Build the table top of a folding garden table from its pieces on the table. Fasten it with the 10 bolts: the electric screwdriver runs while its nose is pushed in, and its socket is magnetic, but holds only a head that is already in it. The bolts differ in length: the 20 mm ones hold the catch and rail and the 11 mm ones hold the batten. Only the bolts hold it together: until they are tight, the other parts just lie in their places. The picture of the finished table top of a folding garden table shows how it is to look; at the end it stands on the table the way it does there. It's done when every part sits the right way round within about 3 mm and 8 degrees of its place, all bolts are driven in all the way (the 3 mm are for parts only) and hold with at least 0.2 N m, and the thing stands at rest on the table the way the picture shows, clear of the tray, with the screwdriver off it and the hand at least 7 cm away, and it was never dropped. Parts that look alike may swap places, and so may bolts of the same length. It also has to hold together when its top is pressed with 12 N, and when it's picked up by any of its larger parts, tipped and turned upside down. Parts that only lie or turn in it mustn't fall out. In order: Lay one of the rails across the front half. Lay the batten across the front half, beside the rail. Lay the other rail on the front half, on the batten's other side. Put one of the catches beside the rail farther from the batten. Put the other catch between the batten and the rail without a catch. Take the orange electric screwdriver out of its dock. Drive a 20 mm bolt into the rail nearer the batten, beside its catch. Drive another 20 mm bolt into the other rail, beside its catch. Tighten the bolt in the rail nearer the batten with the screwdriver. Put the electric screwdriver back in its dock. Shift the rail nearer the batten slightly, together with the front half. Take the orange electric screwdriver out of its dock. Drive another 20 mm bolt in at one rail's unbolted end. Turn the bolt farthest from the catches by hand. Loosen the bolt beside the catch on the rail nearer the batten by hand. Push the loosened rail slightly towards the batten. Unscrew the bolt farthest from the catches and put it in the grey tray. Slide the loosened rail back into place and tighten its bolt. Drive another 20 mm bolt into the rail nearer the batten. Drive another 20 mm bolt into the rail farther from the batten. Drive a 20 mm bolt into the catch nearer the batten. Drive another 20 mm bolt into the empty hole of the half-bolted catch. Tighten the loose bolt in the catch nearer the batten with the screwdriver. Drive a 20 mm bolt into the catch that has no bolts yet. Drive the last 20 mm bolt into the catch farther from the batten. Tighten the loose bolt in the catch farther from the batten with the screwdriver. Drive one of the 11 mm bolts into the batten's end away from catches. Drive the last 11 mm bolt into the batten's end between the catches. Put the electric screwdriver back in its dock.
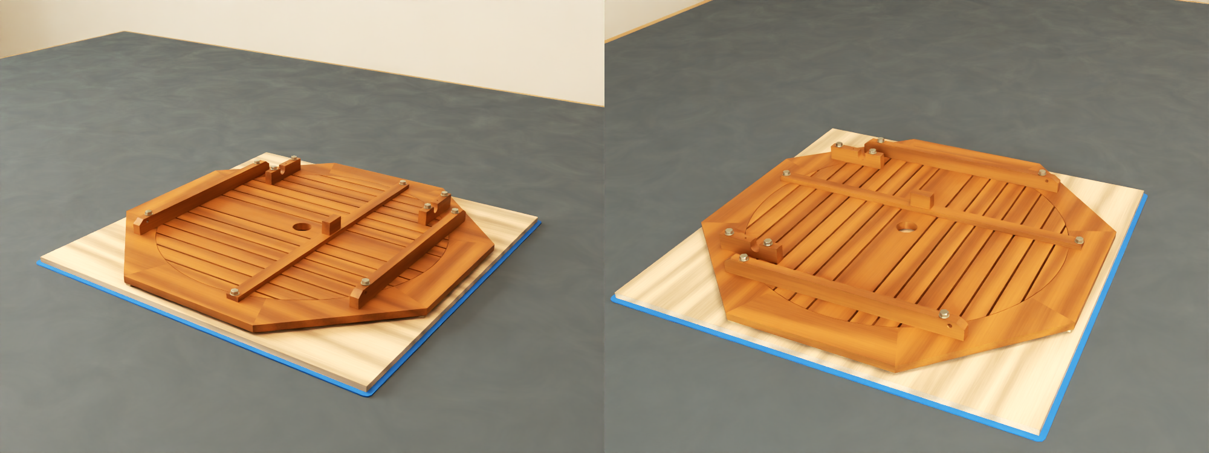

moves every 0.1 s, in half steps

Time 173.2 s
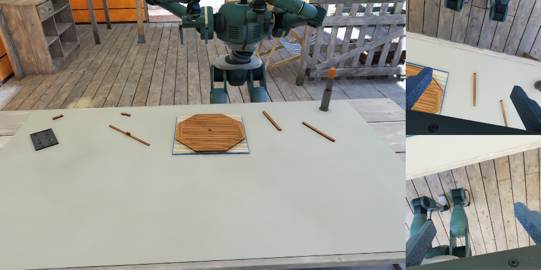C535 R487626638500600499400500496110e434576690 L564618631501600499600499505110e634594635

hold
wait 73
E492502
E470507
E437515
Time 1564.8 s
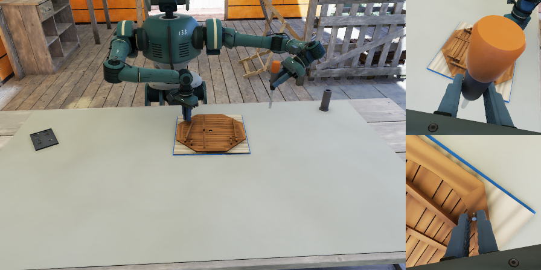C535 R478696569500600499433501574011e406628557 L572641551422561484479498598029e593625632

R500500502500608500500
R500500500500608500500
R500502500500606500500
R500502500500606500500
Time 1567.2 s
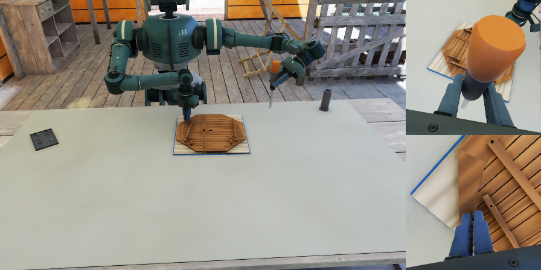C535 R480696569500600501591501459004e405641560 L572641551422561484479498598029e593625632

R500500498500394500500
R500500498498394500500
R500500498498394500500
R502500498500392500500
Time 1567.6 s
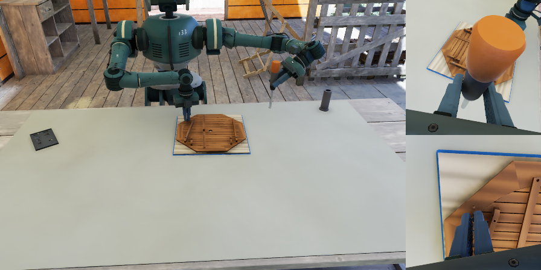C535 R479696569499600500593501537004e405637559 L572641551422561484479498598029e593625632

R502500498500392498500
R502500498498394498500
R502500498498394498500
R502500498500392500500
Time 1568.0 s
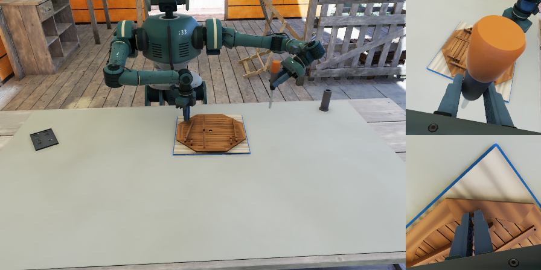C535 R479696570499600500537501593004e405633558 L572641551422561484479498598029e593625632

R502500498500392498500
R502500500500394498500
R502500500500394498500
R502500500500392500500
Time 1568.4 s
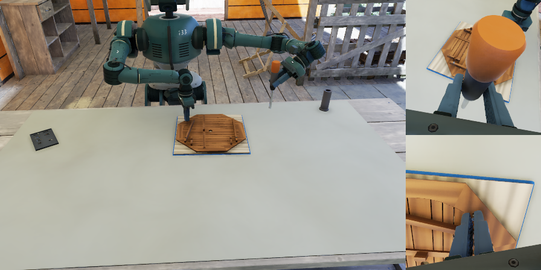C535 R478696569499600500459500591004e405629557 L572641551422561484479498598029e593625632

R502500500500392498500
R502500500500394498500
R502500500500394498500
R502500502500392500500
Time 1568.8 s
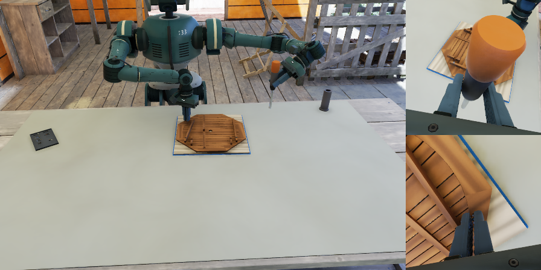C535 R478696568500600499406500534004e406627557 L572641551422561484479498598029e593625632

R500500502500392500500
R500500502500394500500
R500500502500394500500
R500500500500392500500
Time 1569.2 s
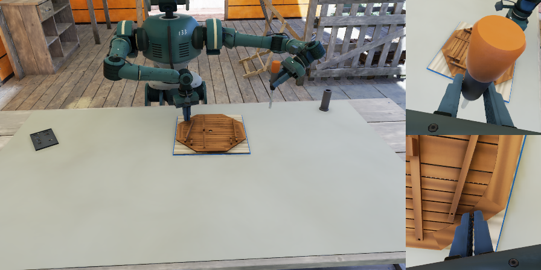C535 R479696568500600499411500455004e407624557 L572641551422561484479498598029e593625632

R500500500502392500500
R500500500500394500500
R500500502500422500500
R500500500500464500500
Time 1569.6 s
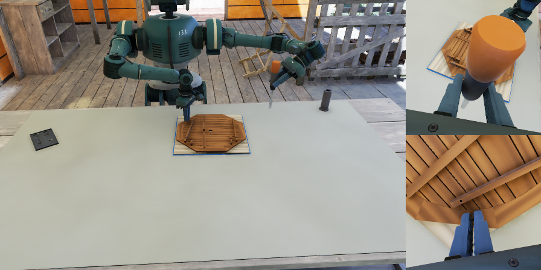C535 R479696568501600500463500407004e407623556 L572641551422561484479498598029e593625632

hold
hold
hold
hold
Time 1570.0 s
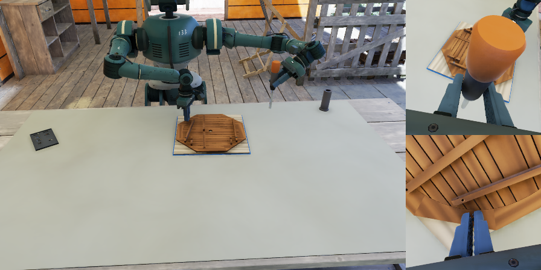C535 R479696568501600500467500406004e407623556 L572641551422561484479498598029e593625632

hold
hold
R500500500500500500514
R500500500500500500507
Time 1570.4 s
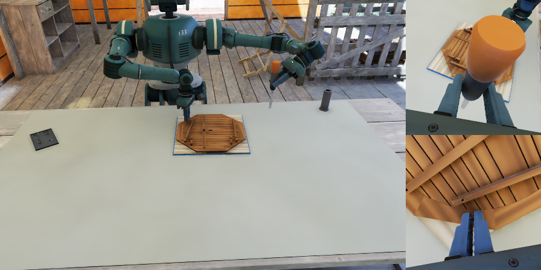C535 R479696568501600500466500406006e407623556 L572641551422561484479498598029e593625632

hold
hold
R500500502500508500500
R500500502500546500500
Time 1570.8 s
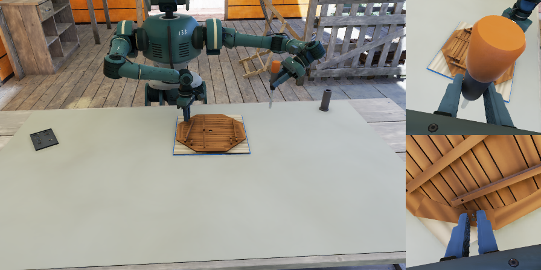C535 R479696568501600500464500407011e407623556 L572641551422561484479498598029e593625632

R500500500500584500500
R498500498500602500500
R500500498500606500500
R500500500500608500500
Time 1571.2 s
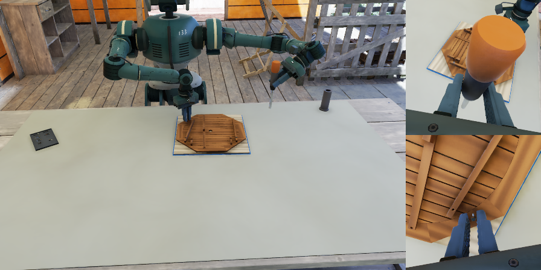C535 R479696568501600500412500452011e407625557 L572641551422561484479498598029e593625632

R500500502500608500500
R500500502500606500500
R500500500500606500500
R500500498500608500500
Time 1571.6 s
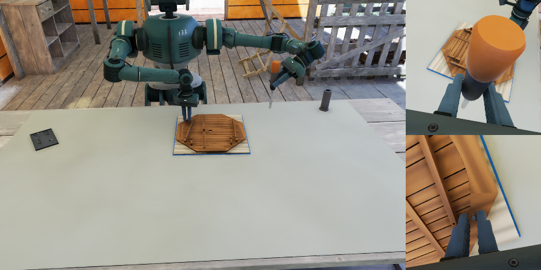C535 R478696569500600499405500530011e406627557 L572641551422561484479498598029e593625632

R500500500500608500500
R500500500500606500500
R500500502500606500500e500504500
R500500500500606500500
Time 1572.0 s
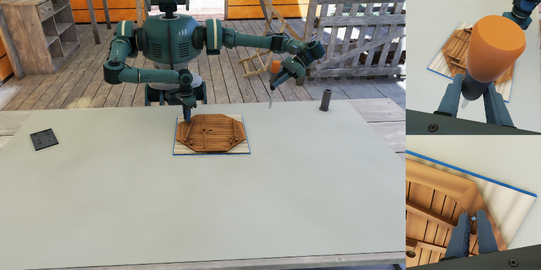C535 R479696569500600499456500590011e406629557 L572641551422561484479498598029e593625632

R500498500500606500500
R500498500500608500500
R500500500500608500500
R500500500500606500500
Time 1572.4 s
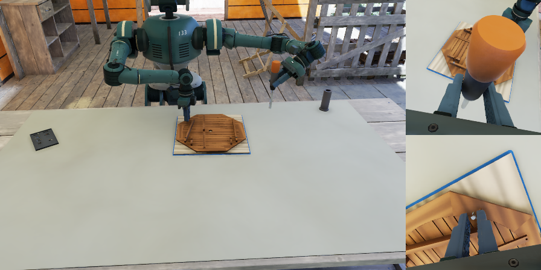C535 R479696569500600500535500594011e405631557 L572641551422561484479498598029e593625632

R498502500500606500500
R498500500500606500500
R500500500500606500500
R500500500500608502500
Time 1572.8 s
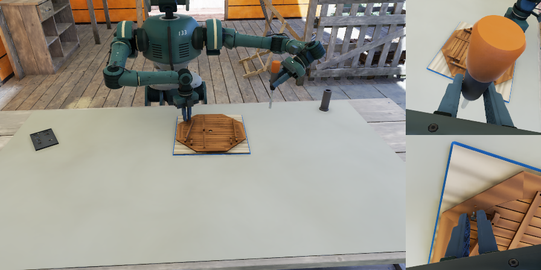C535 R480696569500600500591500541011e405635558 L572641551422561484479498598029e593625632

R500500500500608502500
R500500500500606500500
R500500500500606500500
R500500500500606500500
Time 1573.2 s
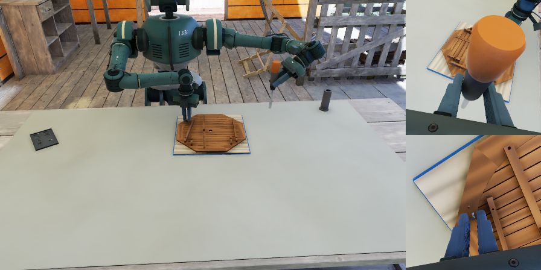C535 R480696569500600501593501462011e405639559 L572641551422561484479498598029e593625632

R500500500500600500500
R498500500500562500500
R498500500500522500488
hold
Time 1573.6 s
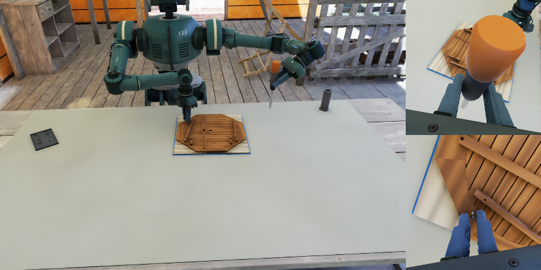C535 R480696568500600501564500424006e404642560 L572641551422561484479498598029e593625632

hold
hold
R502500500500492500500
R502500500500456500500
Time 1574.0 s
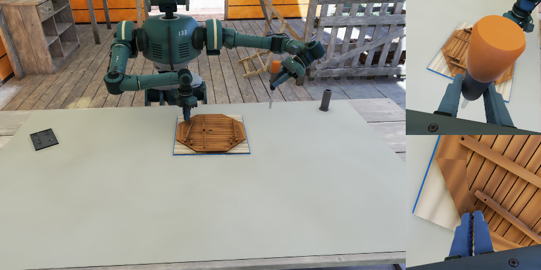C535 R480696568500600501566501425004e404642560 L572641551422561484479498598029e593625632

R502500500500416500500
R500500500500396500500
R500500500500392500500
R500500500500394500500
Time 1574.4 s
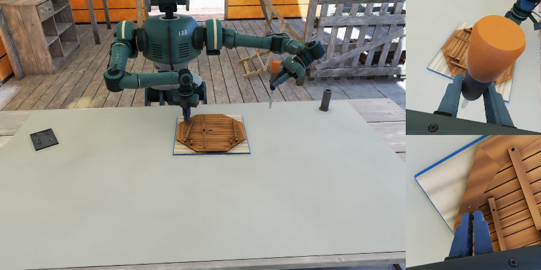C535 R480696569499600501599501486004e405638559 L572641551422561484479498598029e593625632

R500500500500394498500
R500500500500394498500
R500502500500392500500
R500502500498392500500
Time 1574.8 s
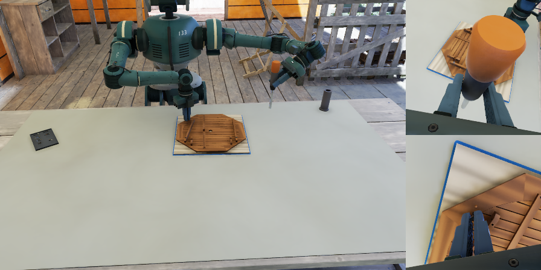C535 R479696569499600500579500562004e405634558 L572641551422561484479498598029e593625632

R500502500500394500500
R500502500500394500500
R500502500500394500500
R500502500500392500500
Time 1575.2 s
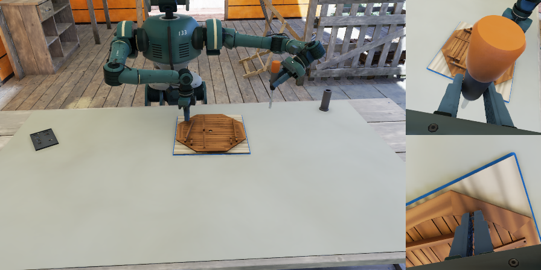C535 R479696569499600500510500599004e405631557 L572641551422561484479498598029e593625632

R498502498500392500500
R498502498500394500500
R498502498500394500500
R500500498498394500500
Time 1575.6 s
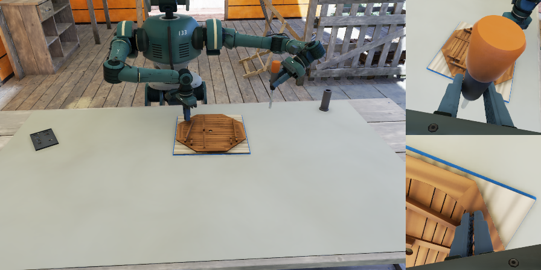C535 R478696569500600500435500576004e406628557 L572641551422561484479498598029e593625632

R500500498498392500500
R500500498500392500500
R500500498500394500500
R500500498498394500500
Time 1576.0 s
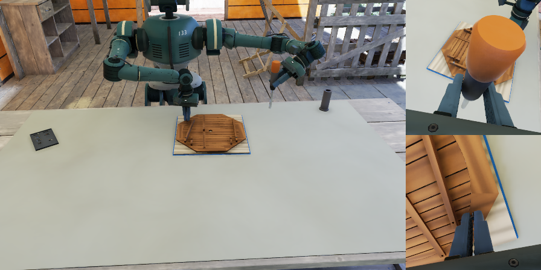C535 R478696569500600500400500506004e406626557 L572641551422561484479498598029e593625632

R500500498498394500500
R500502498500394500500
R502502498500392500500
R502502498498392498500
